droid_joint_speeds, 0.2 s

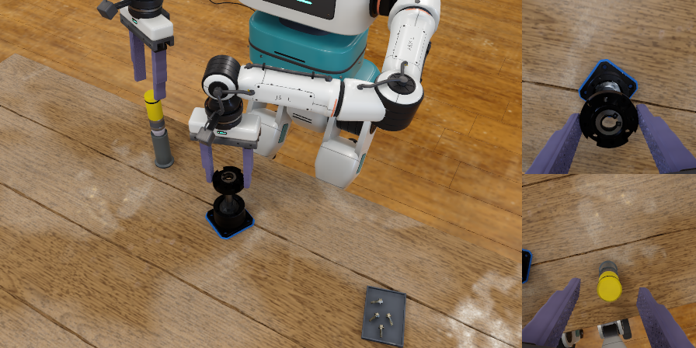R joints 100 45 -79 113 97 -104 91, 424 -188 241, 11 -4 -99, -37 -93 0, 70. L joints 84 16 -81 85 84 -97 -94, 482 41 126, 0 0 -100, 32 -95 0, 68. Torso joints 313. Base. Camera 1085 457 945, -58 -33 -74, -49 87 0

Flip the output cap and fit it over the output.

[0.00, 0.00, 0.00, 0.00, 0.00, 0.00, 0.00, 0.45, -0.01, -0.01, -0.01, -0.09, -0.02, 0.02, -0.08, 0.54, 0.000, 0.000, 0.000, 0.00]
